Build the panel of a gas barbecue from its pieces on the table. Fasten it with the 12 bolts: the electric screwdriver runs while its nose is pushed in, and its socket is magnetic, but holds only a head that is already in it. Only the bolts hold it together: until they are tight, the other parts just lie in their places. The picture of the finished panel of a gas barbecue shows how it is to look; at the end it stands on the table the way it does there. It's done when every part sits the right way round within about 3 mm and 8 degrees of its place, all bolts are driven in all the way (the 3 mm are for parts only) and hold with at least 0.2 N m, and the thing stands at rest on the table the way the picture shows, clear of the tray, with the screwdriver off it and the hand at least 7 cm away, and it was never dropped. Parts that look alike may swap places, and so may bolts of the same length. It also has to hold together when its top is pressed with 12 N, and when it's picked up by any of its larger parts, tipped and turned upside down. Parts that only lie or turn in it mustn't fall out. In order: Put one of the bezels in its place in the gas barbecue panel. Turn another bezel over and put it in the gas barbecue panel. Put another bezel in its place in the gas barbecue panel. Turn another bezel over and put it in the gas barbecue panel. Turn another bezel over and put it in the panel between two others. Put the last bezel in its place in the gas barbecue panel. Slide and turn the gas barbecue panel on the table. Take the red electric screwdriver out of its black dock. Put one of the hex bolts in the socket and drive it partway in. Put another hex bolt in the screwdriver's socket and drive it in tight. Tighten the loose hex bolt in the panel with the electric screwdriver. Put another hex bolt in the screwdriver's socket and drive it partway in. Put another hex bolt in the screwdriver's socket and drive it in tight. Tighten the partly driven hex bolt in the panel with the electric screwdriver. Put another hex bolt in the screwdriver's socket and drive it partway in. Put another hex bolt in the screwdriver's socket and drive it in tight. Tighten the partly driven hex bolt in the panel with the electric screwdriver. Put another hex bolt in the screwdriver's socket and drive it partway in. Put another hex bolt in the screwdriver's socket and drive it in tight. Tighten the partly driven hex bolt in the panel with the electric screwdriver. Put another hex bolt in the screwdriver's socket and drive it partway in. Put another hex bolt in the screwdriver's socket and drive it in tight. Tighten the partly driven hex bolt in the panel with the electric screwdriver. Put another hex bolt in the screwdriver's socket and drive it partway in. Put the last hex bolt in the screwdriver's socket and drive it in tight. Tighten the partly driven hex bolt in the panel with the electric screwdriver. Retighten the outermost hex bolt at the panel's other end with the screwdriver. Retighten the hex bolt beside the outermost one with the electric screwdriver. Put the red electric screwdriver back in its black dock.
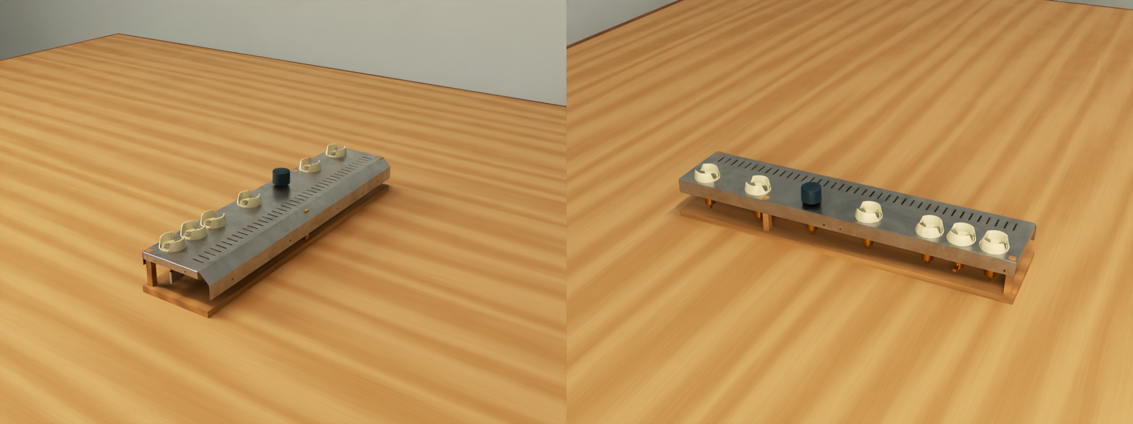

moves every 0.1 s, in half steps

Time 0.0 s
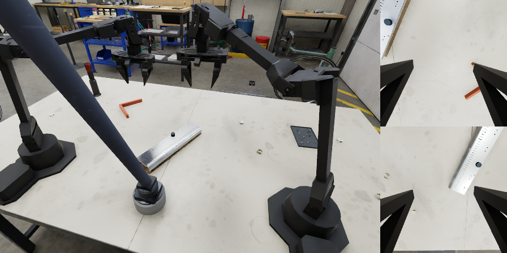C538 R512571396501600499403501525066 L450581423499600499404499526066

R502486499502500503500 L500486500502500496500
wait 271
R506486498505502504500 L496486501502498496500
R516486496506510505500 L482486503504492495500
R530492493506520505500 L467488506503484493500
R546500492507534507500 L448492513504474492500
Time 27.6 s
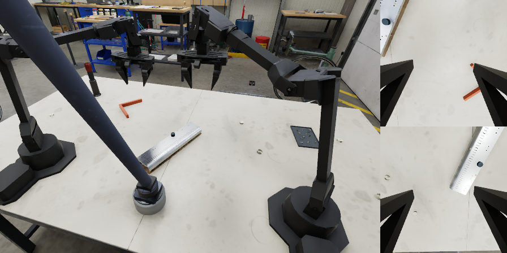C538 R513573396501600499404502529066 L449583423498600499403498524066

R563516494507546507474 L426498521504462492474
R578540496506562505500 L407510528503452493500
R591556496505572504500 L390520532504444495500
R596568497505582504500 L381528536504438495500
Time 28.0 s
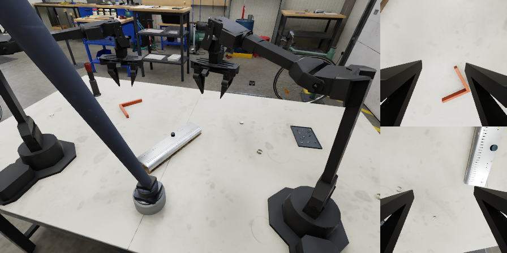C538 R523580395500600499418501557066 L436586428499600499400499500043

R599574498505584504500 L378532536504434495500
R601578496505586504500 L375536535504432495500
R603578495505586504500 L372536535504430495500
R603578492507588503500 L371536533504430495500
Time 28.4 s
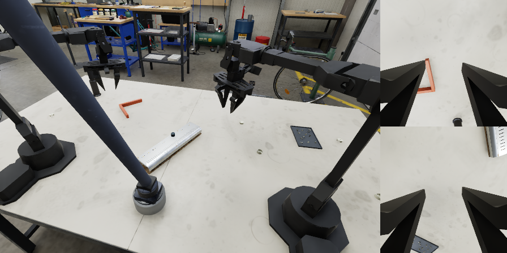C538 R538595395500600499454501589040 L417593434499600499407499463040

R603576492507588503500 L370536532503430498500
R601576494507588503500 L373538529503432498500
R601576496505588504500 L375538528503432498500
R599578498504588502500 L375540531506432498500
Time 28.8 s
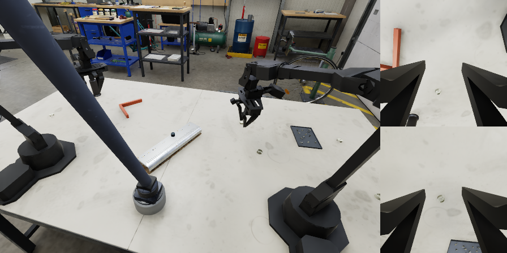C538 R555609393501600500503500600040 L396600439499600499428499431040

R594580497504584502500 L375538531506432498500
R585586495503578500500 L376538533504430499500
R575586495503566500500 L376536533504430499500
R563580499503554500500 L376540533503430500500
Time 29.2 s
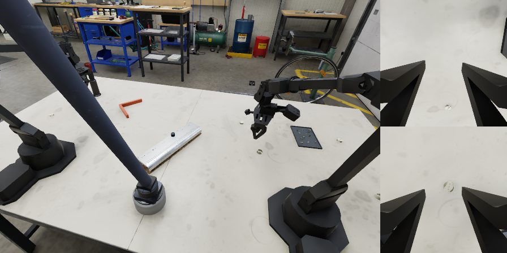C538 R569623392500600500547500588040 L377607444500600500459500409040

R549570499502540499500 L376544533500430500500
R533554498502526499500 L374548534500430500500
R519538499500514500500 L374546537502430499500
R510522500 L372542541503430500500
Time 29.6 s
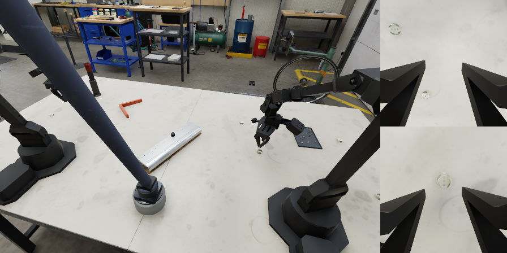C538 R575633392501600500562499578040 L357615450499600500497500400040

L371540543504430499500
R501504502 L371538546506430501500
L374538544506434501500
L382544538506438501500
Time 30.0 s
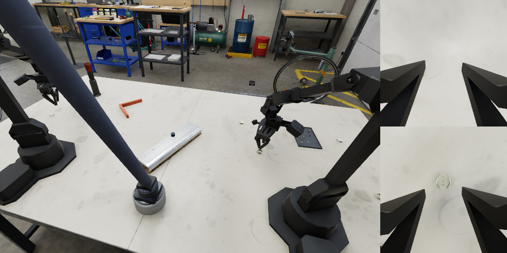C538 R576635392501600500563500578040 L337623455500600499535499406040

L396546533506446501500
L415544529504456502500
L434538525504468502500
L458530520504480502500
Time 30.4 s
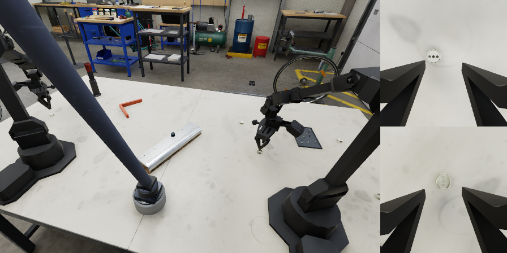C538 R576635392501600500563500578040 L323631459500600499559499419040

L472520515
L484510512504494502500
hold
hold
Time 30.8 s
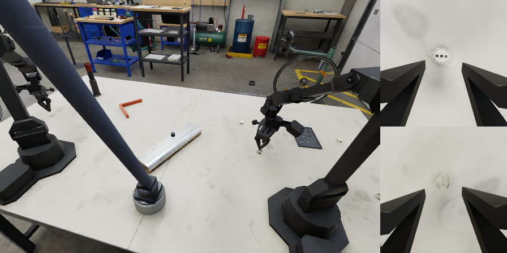C538 R576635392501600500563500578040 L320635460500600500562500422040

hold
hold
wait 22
R501502502503502500494
R501516502501504502500
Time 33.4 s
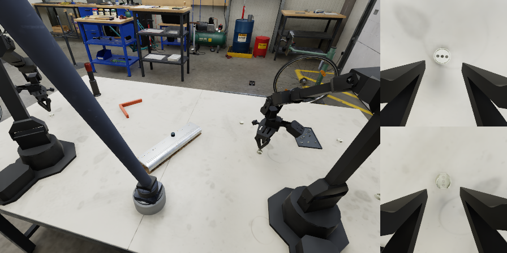C538 R576635392501600500563500578034 L320635460500600500562500422040

R503532500498506501500
R503542500498506501500
R501540502500508503500
R500532503500506503500
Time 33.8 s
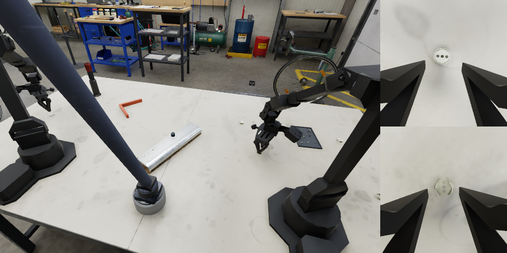C538 R576641392500600499565501576034 L320635460500600500562500422040

R500520503
R501512502
hold
hold
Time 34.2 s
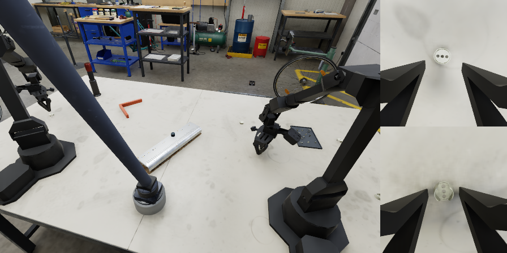C538 R576643392499600498566502575034 L320635460500600500562500422040

hold
R500500500500500500497
hold
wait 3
R500498500501500502497
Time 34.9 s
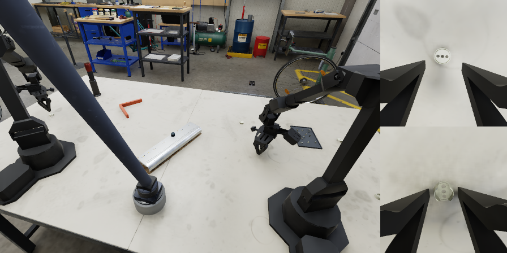C538 R576643392499600498566502575028 L320635460500600500562500422040

hold
R501498502501500502497
hold
R501498502502502499497
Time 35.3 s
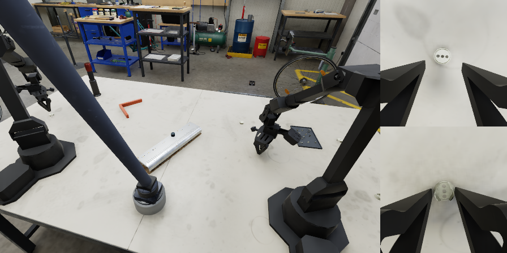C538 R576643392499600498565502576023 L320635460500600500562500422040

hold
R501498502502502499497
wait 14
R500494503
R500486507504500499500
R498476511507500500500
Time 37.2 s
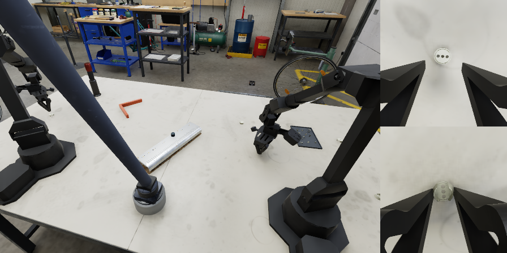C538 R576643392499600498566502575022 L320635460500600500562500422040

R497468510507498500500
R491460511
R483454514506492501500
R472446520506486501500
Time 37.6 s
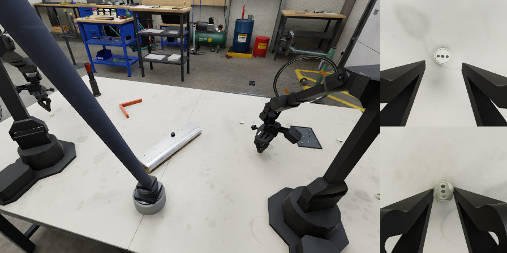C538 R575641391500600498566501576022 L320635460500600500562500422040

R455440527507476503500
R437436533507466503500
R415438536506454501500
R398442539504446502500
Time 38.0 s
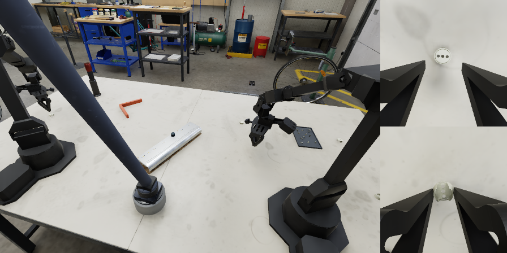C538 R568633395500600499553501585022 L320635460500600500562500422040

R384450541503438500500
R377456544501434502500
R369458545501432502500
R365460545502432503500
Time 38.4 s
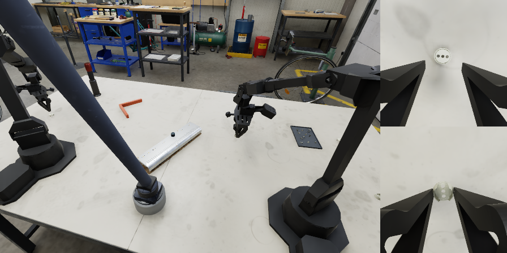C538 R550627401500600498519501598022 L320635460500600500562500422040

R364462544504432502500
R364462544504430502500
R364464544504430502500
R363466546502430503500
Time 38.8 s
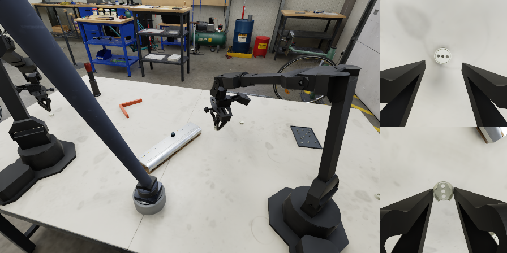C538 R529623407500600499480501598022 L320635460500600500562500422040

R364474544502432503500
R366482542502432503500
R374494537502436503500
R386504533504444505500
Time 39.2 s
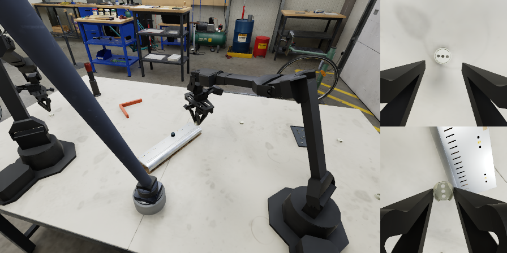C538 R511621413500600499448501586022 L320635460500600500562500422040

R407510528504454505500
R426512524504466505500
R447510519502476503500
R465508513502486503500
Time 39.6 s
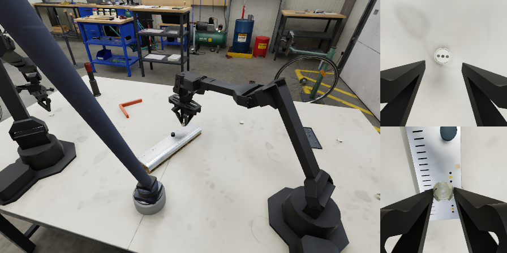C538 R497625417500600499428501569022 L320635460500600500562500422040

R479500508
hold
hold
hold
hold
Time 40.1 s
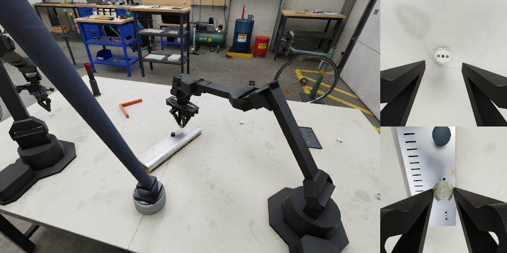C538 R494628418500600498425501567022 L320635460500600500562500422040

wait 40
R492488503
R493498500502500503500
R493508500502502503500
R494514499502504503500
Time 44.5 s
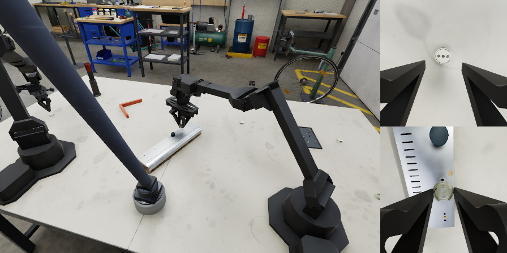C538 R494629418499600499425500567022 L320635460500600500562500422040

R494512499
R496506501
R496502501
hold
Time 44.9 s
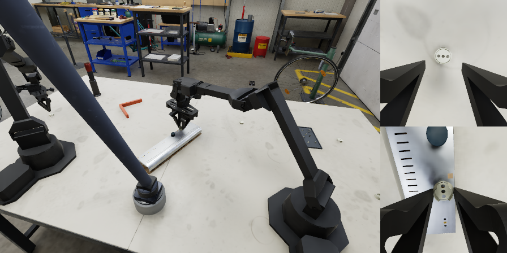C538 R494631418499600499426500568022 L320635460500600500562500422040

hold
hold
hold
R496492501
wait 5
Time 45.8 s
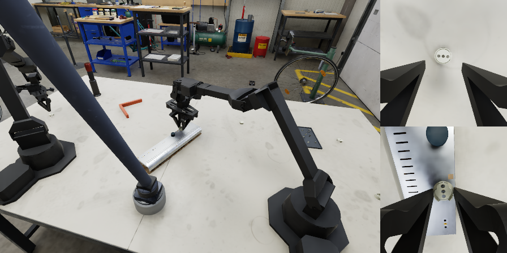C538 R494632418499600499426500568022 L320635460500600500562500422040

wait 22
R496488501502500503500
R497480502504500505500
R496470505506502508500
hold
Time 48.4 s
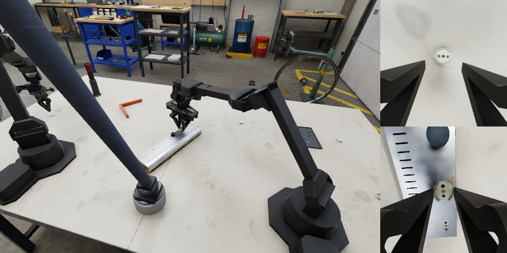C538 R494633418499600498427500568022 L320635460500600500562500422040

R497464507507502510500
R497462507
R497462507506502508500
hold
hold
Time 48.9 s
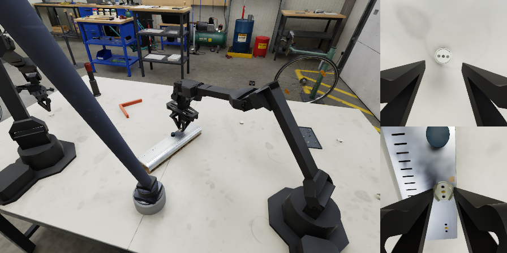C538 R494633418498600499427499568022 L320635460500600500562500422040

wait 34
R497468507504502505500
R497476507502502503500
hold
hold
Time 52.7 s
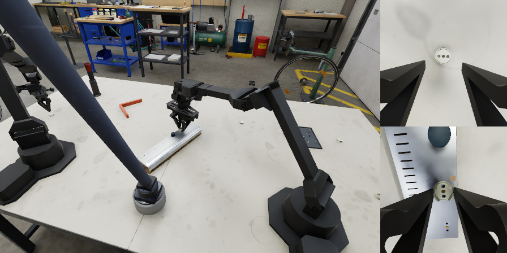C538 R494633418498600498427500568022 L320635460500600500562500422040

R495478511
R495482511
R497488510
R499494506501500502500
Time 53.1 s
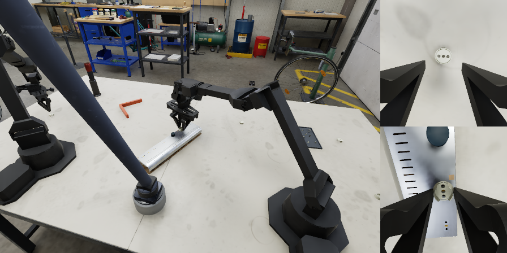C538 R494633418498600499427499568022 L320635460500600500562500422040

R498496504
R500496503
hold
R498492504
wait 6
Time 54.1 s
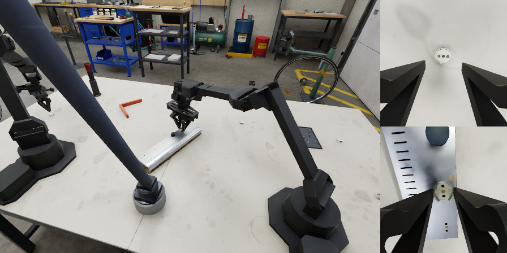C538 R494633418498600498427500568022 L320635460500600500562500422040

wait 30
R498484504502500503500
R496476505505500504509
R496472505
hold
hold
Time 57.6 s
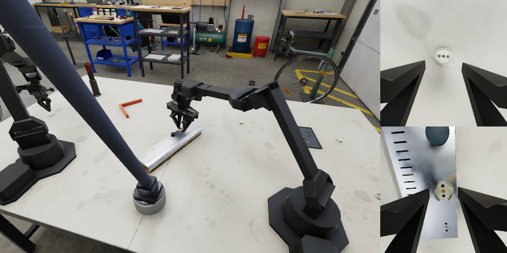C538 R494633418498600498427500568031 L320635460500600500562500422040

hold
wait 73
L496496505504500502494
L497512502
L498530501503502500500
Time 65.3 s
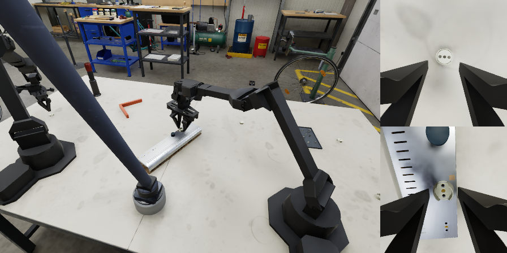C538 R494633418498600498427500568031 L320636460499600501562501422034

L499540498
L499540498502504499500
L497528500
L497520500
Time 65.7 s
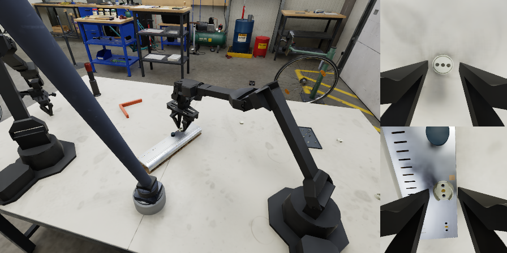C538 R494633418498600498427500568031 L320642460500600501561501421034

hold
hold
hold
hold
L497498502501500502497
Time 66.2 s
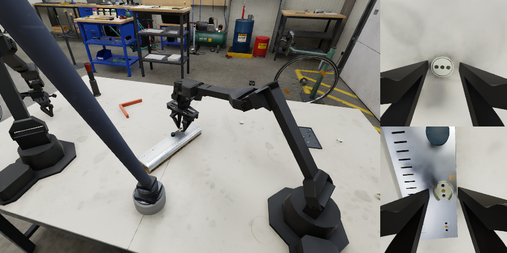C538 R494633418498600498427500568031 L320643460500600501561501421034

hold
L497498502501500502497
hold
L497496502503500500497
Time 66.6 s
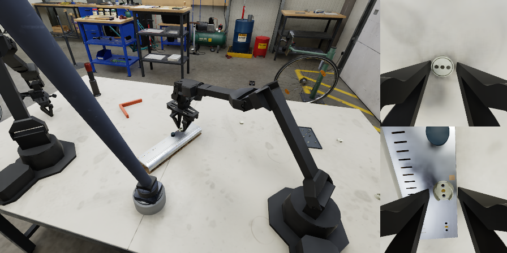C538 R494633418498600498427500568031 L320643460500600501561501421028

hold
L497496502503500500497
hold
L498496501501500502497
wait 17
R494468505506500505500 L497490502
R495456506507500507500 L493478507505500504500
R493446507 L493468510508500504500
